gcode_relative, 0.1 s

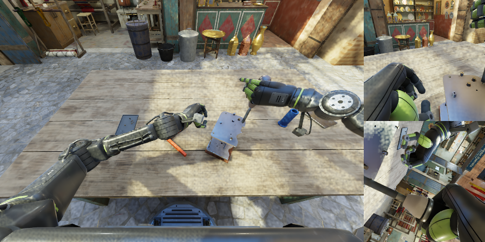R 497 -247 290, 95 17 -27, -18 98 1, 0, tips 15 41 123, 21 47 124, 4 45 122, -12 47 122, -27 89 109. L 457 -106 161, 12 -67 -74, -96 12 -27, 5, tips 18 -32 106, 18 -61 108, 6 -43 74, -10 -40 66, -21 -39 59. Base. Head 0 50. Camera 99 -2 581, 64 0 -77, 0 -100 0

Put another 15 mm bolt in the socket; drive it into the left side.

T1 G91 G1 X0.1 Y-2.0 Z0.0
T2 G91 G1 X0.0 Y0.0 Z0.0 A0.0 B0.0 C0.0 S4.6
